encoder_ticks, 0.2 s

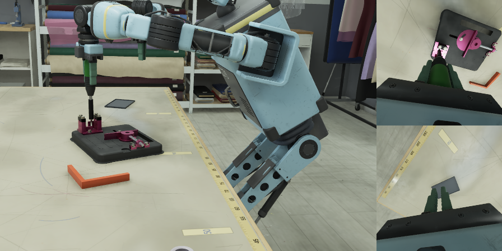R joints 113 69 -59 122 100 -111 -92, 409 -340 221, -1 0 -100, 55 84 0, 11. L joints 133 17 -93 66 -80 95 -105, 617 110 204, -1 0 -100, -43 90 0, 36. Torso joints 347. Base. Camera 567 1636 488, -18 -94 -28, -98 18 4
3328,2831,1382,3435,3188,782,996,11,3558,2244,988,2800,1138,3130,848,36,347,0,0,2048

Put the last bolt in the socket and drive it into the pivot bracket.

3328,2831,1382,3435,3188,781,996,11,3560,2244,989,2801,1138,3131,848,0,347,0,0,2048
